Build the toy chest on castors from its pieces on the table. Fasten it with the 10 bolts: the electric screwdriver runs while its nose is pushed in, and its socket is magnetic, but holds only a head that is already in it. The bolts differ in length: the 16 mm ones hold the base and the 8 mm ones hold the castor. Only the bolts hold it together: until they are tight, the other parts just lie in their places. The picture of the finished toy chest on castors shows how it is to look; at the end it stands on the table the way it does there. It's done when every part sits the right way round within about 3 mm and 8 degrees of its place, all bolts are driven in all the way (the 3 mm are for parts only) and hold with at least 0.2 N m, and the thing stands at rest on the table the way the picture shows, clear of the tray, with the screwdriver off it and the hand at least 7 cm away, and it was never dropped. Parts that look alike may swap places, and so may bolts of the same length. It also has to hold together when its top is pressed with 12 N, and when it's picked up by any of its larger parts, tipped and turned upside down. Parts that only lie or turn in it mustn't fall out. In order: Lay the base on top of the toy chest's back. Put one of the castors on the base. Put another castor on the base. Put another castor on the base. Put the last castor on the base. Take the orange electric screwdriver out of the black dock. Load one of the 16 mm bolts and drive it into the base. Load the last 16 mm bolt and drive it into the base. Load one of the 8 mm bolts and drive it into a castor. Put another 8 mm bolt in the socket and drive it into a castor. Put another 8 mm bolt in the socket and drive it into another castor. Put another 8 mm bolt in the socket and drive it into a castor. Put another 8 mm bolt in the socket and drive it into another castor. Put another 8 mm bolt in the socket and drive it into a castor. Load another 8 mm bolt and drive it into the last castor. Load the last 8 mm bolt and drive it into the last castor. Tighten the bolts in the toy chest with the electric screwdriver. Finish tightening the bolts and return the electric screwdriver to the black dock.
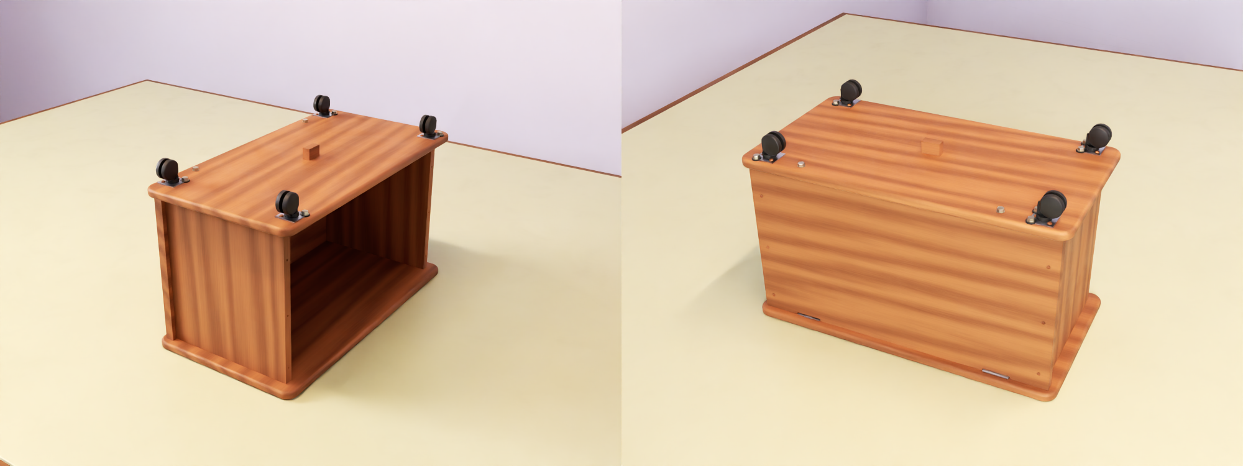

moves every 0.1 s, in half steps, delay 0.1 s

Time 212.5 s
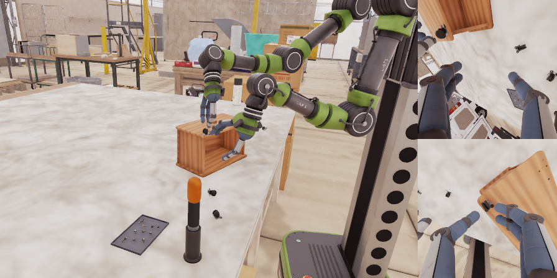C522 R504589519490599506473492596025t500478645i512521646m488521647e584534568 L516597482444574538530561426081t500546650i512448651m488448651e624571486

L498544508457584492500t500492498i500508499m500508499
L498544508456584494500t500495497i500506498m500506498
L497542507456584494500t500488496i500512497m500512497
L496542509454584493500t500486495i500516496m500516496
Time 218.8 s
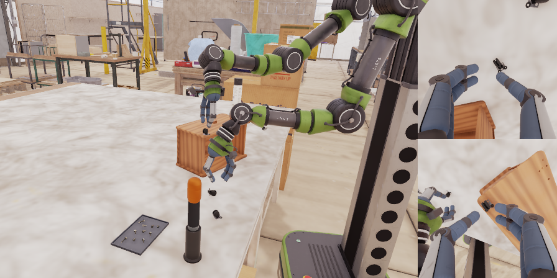C522 R504589519490599506473492596025t500478645i512521646m488521647e584534568 L515629485500600501410501456029t500524646i512477647m488477647e618570489

L497532495
L498544498500502500500
L494542501
L489528504
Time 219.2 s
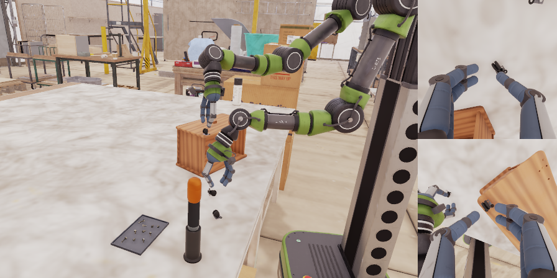C522 R504589519490599506473492596025t500478645i512521646m488521647e584534568 L514635485501600501410501456029t500524646i512477647m488477647e616569489

L482514507
L480508508
L482510509
L482510509t500501500
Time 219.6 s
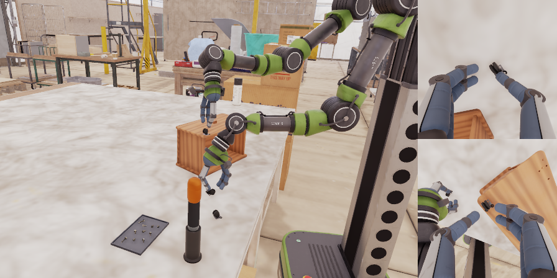C522 R504589519490599506473492596025t500478645i512521646m488521647e584534568 L511638486500600501410501456029t500524645i512477647m488477647e613568489

L482504509
L484494507
L489472506
L495450505
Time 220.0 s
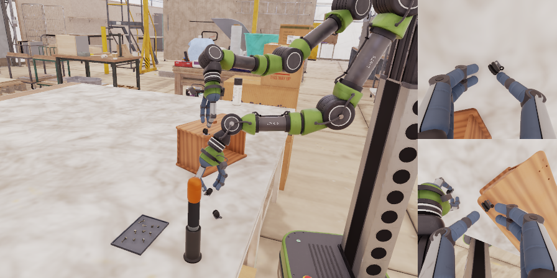C522 R504589519490599506473492596025t500478645i512521646m488521647e584534568 L508639487501600501410501456030t500525646i512477647m488477647e609567490

L499446504
L504458503
L504476501
hold
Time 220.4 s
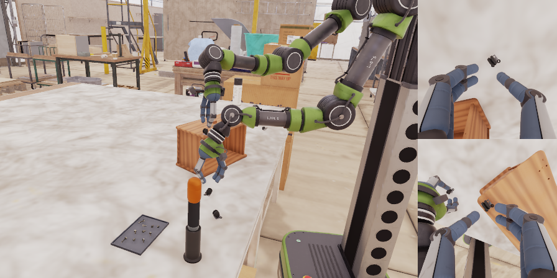C522 R504589519490599506473492596025t500478645i512521646m488521647e584534568 L508631487500600501410501457030t500525646i512477647m488477647e610567490

hold
L502496502
hold
hold
hold
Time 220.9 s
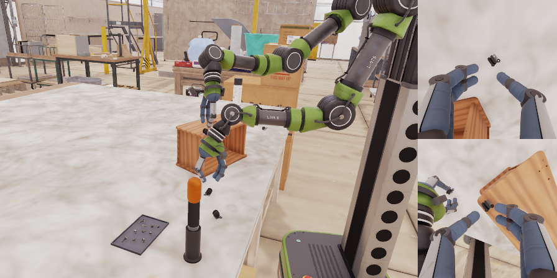C522 R504589519490599506473492596025t500478645i512521646m488521647e584534568 L508630487501600501410501456030t500525646i512477647m488477647e610567490

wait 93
R504492501 L502498500
R501482504
R501464516500502500500
R497448534500506502500 L502498500498498502500
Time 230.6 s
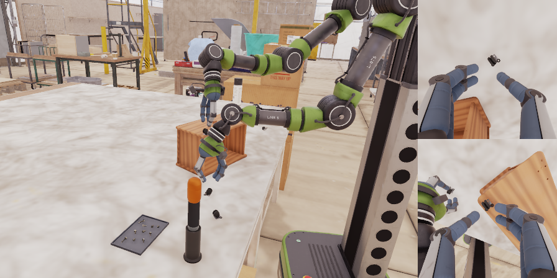C522 R504587519490599506472492596025t500478645i512521646m488521647e584534567 L508630487501600501410501457030t500525646i512477647m488477647e610567490

R496438562500512502500 L502498500500490500500
R495434589500516502500 L500496498500478500500
R494442613500520500500 L499494496503456496500
R492454623502522500500 L497490493503434496500
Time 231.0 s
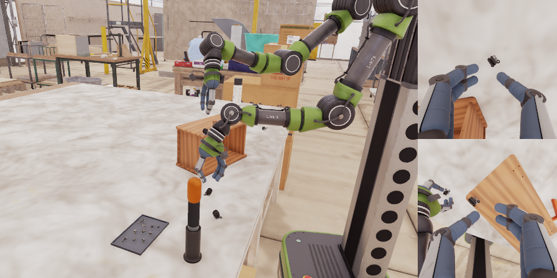C522 R503577530490599506479492598025t500478645i512521646m488521647e585537572 L507630487501600501414501450030t500525646i512477647m488477647e609567490

R491468631502524500500 L496488489503416494500
R488476634502524500500 L494488487501404494500
R490494637500524500500 L497486485502400492500
R492510637500524502500 L498484487502398492500
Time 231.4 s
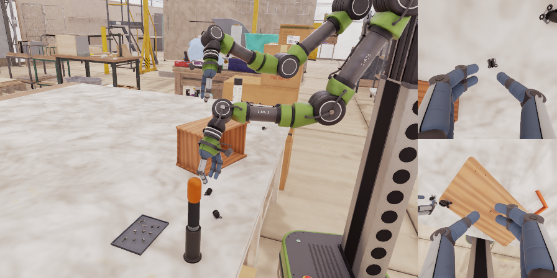C522 R501572552490599508493492599025t500478645i512521646m488521647e586541582 L506629485503600504448505415030t500525646i512477647m488477647e602564491

R494528635502524502500 L498484487503398493500
R495538631502522502500 L498490487503402493500
R492550623502522500500 L500506490501422494500
R492562617502520500500 L502524492501448496500
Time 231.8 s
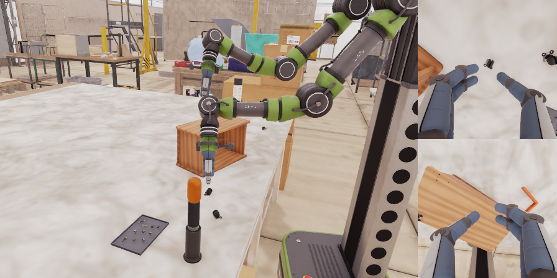C522 R500576575490599509507492599025t500478645i512521646m488521647e588546592 L506627483504600508504508400030t500525646i512477647m488477647e590558491

R491574608502520502500 L500532498500472498500
R494578603500518502500 L502526500
R496578593500518502500 L502514502
R498576581500516502500
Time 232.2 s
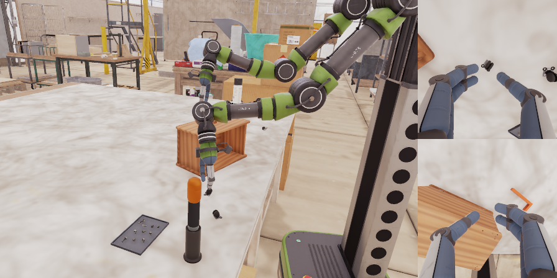C522 R498589593491599510518492598025t500478645i512521646m488521647e591549600 L506632482503600509522508403030t500525646i512477647m488477647e584554491

R500560561502512502500
R501542539
R502522519
hold
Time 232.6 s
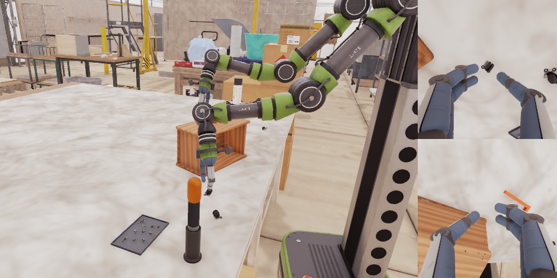C522 R498599603491599511525492597025t500478645i512521646m488521647e593550604 L506633482504600509522508403030t500525646i512477647m488477647e584554491

R502500502500502500500
hold
hold
hold
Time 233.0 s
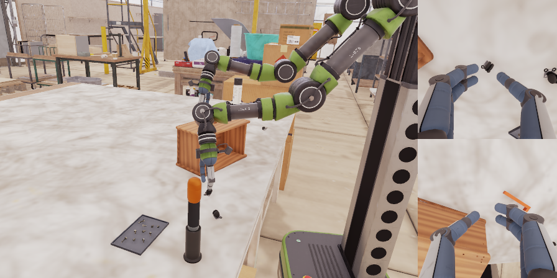C522 R498600604491599511525491596025t500478645i512521646m488521647e593550605 L506633482504600509522508403030t500525646i512477647m488477647e584554491

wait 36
Lt500498500i500502500m500502500
L502508498t500497499
L502520498t500494498i500505499m500505499
L502534498t500493498i500506498m500506498
L502540498t500501501i500500501m500500501
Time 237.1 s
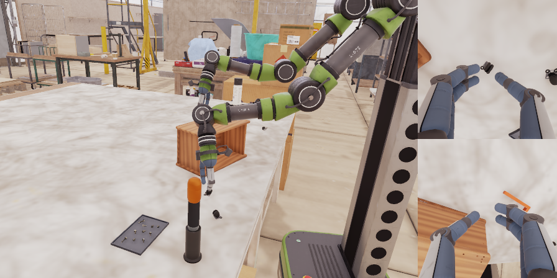C522 R498600604491599511525491596025t500478645i512521646m488521647e593550605 L506635482504600509522508403023t500520644i512480646m488480646e583553491

L502536498502500500500i500498501m500498501
L502526498
hold
L502504500
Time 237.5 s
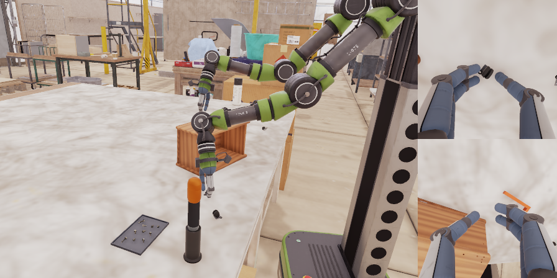C522 R498600604491599511525491596025t500478645i512521646m488521647e593550605 L505641482504599510522509403025t500522645i512480647m488480647e580551491

hold
hold
hold
hold
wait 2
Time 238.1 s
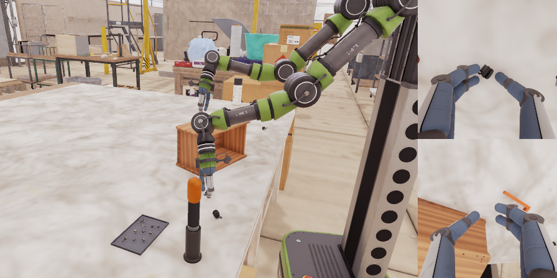C522 R498600604491599511525491596025t500478645i512521646m488521647e593550605 L505641482504599509522508403025t500522646i512479647m488479647e579550491

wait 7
Lt500501501
hold
hold
Lt500499500i500501500m500501500
L504500501t500496499i500504499m500504499
L506500501500500502500t500495499
Lt500495499i500504499m500504499
Lt500496499i500503499m500503499
Lt500497499
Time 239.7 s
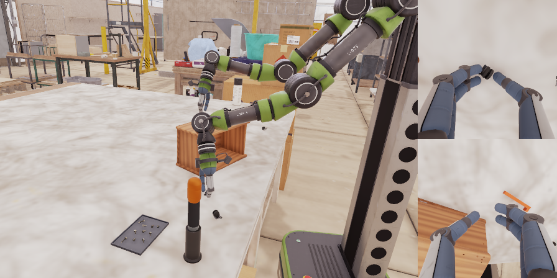C522 R498600604491599511525491596025t500478645i512521646m488521647e593550605 L506641482503600509522508403017t500518645i512483646m488483646e580551491

Li500502500m500502500
hold
Lt500499500
Lt500499500i500501500m500501500
Lt500499500i500502500m500502500
Lt500499500
Lt500499500
Lt500498500i500501500m500501500
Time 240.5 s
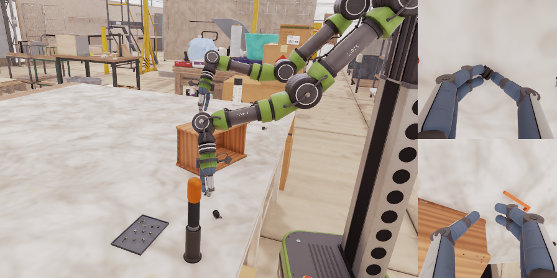C522 R498600604491599511525491596025t500478645i512521646m488521647e593550605 L506641482503600509522508403009t500514644i512487646m488487646e581551491

Li500501500m500501500
hold
Li500502500m500502500
Lt500498500
L502496500
L504494503i500503500
L504488503i500503499m500501500
L504484501t500498500i500504499
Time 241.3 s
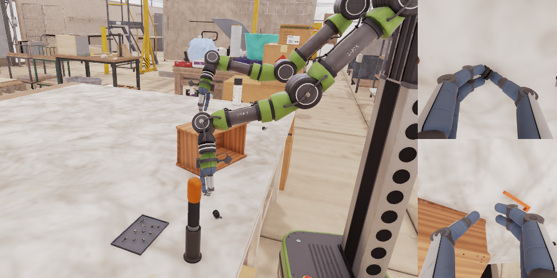C522 R498600604491599511525491596025t500478645i512521646m488521647e593550605 L506641482503600509522508403006t500512644i512488646m488489646e581551491

L504478501m500501500
L504472499t500497499m500501500
L504468501m500502500
L502464500t500497499i500504499
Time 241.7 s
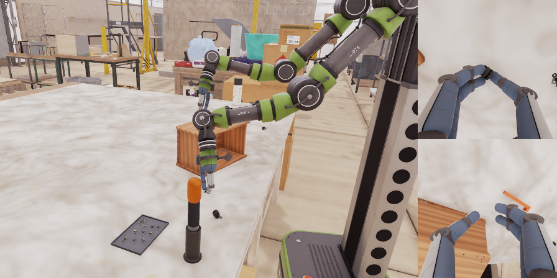C522 R498600604491599511525491596025t500478645i512521646m488521647e593550605 L506638482503600509522508403005t500512645i512488646m488490646e583553491

L502466500
Lt500497499
L504490501
L502496500i500505498
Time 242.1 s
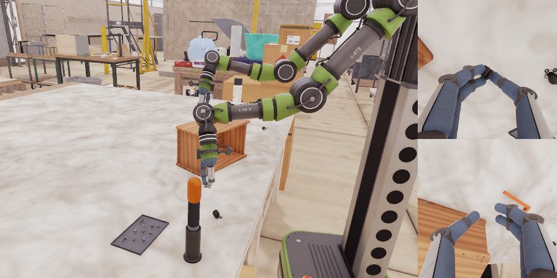C522 R498600604491599511525491596025t500478645i512521646m488521647e593550605 L506633482503600509522508403004t500511645i512488647m488492646e585554491

hold
hold
hold
hold
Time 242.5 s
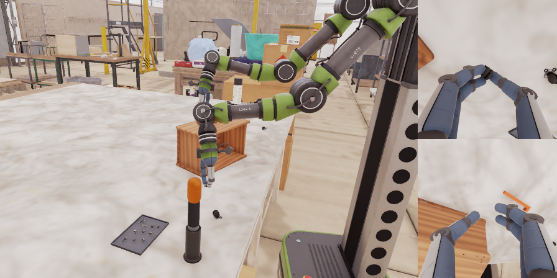C522 R498600604491599511525491596025t500478645i512521646m488521647e593550605 L506632482503600509522508403004t500511645i512488646m488492646e585554491

hold
hold
hold
hold
hold
hold
Lt500496499
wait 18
Lm500499500
hold
hold
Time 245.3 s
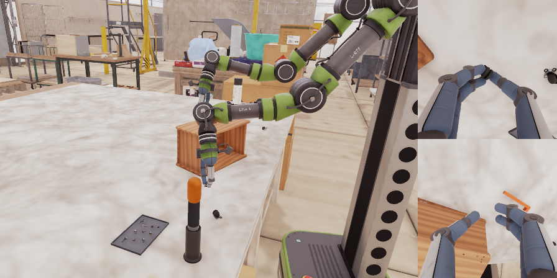C522 R498600604491599511525491596025t500478645i512521646m488521647e593550605 L506632482503600509522508403004t500511645i512488647m488491646e585554491

Lm500502499
hold
hold
hold
Lm500500501
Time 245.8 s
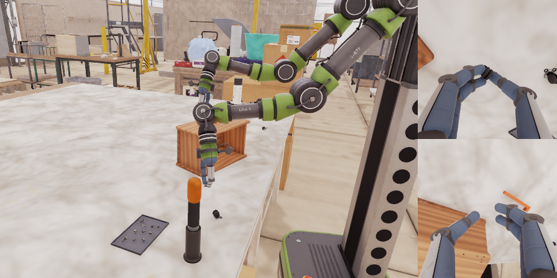C522 R498600604491599511525491596025t500478645i512521646m488521647e593550605 L506632482503600509522508403003t500511645i512488647m488492645e585554491

hold
hold
hold
Lm500501499
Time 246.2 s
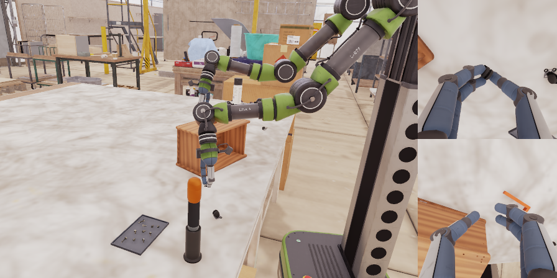C522 R498600604491599511525491596025t500478645i512521646m488521647e593550605 L506632482503600509522508403004t500511645i512488647m488491646e585554491

hold
hold
Li500506498
Lm500499500
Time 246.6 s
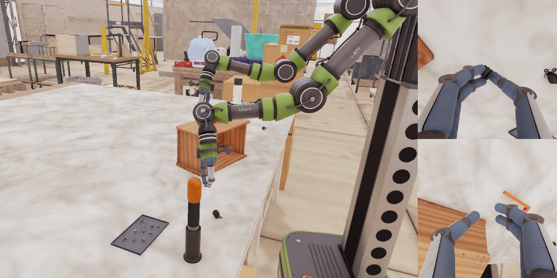C522 R498600604491599511525491596025t500478645i512521646m488521647e593550605 L506632482503600509522508403003t500511645i512488647m488492645e585554491

hold
hold
hold
Li500505499m500502500
hold
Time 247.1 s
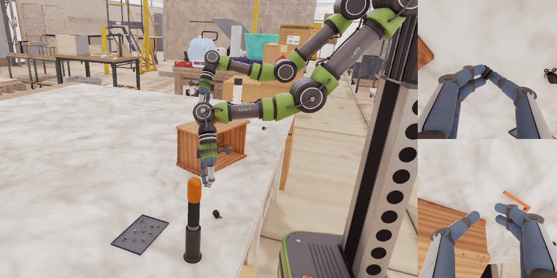C522 R498600604491599511525491596025t500478645i512521646m488521647e593550605 L506632482503600509522508403004t500511645i512488647m488491646e585554491

Li500506498m500501500
Lt500496498
hold
hold
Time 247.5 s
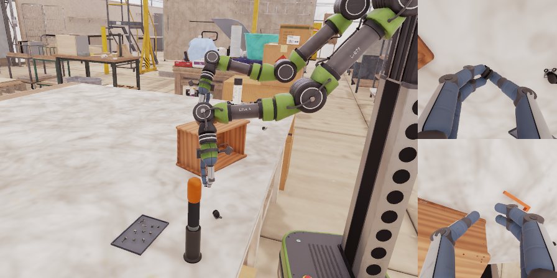C522 R498600604491599511525491596025t500478645i512521646m488521647e593550605 L506632482503600509522508403003t500511645i512488647m488492646e585554491

hold
Lt500496499
hold
hold
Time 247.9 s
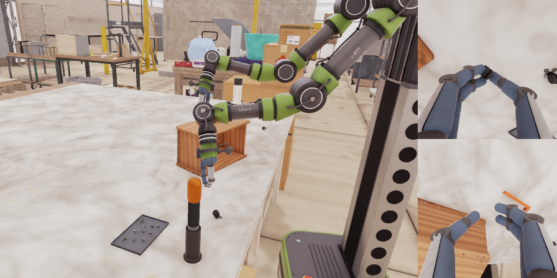C522 R498600604491599511525491596025t500478645i512521646m488521647e593550605 L506632482503600509522508403003t500511645i512488647m488492646e585554491

hold
hold
Li500507497
hold
hold
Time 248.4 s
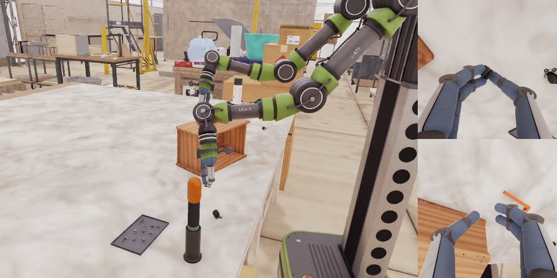C522 R498600604491599511525491596025t500478645i512521646m488521647e593550605 L506632482503600509522508403003t500511645i512488647m488492646e585554491

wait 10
Lm500499500
hold
hold
hold
Li500506498m500502499
hold
Lm500501500
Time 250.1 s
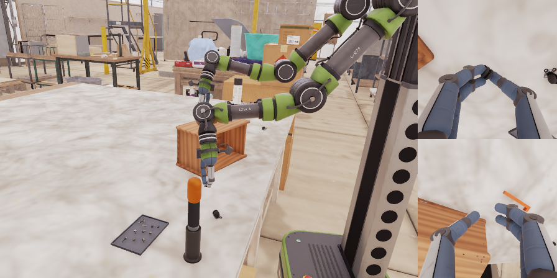C522 R498600604491599511525491596025t500478645i512521646m488521647e593550605 L506632482503600509522508403003t500511645i512489647m488491646e585554491

hold
hold
hold
hold
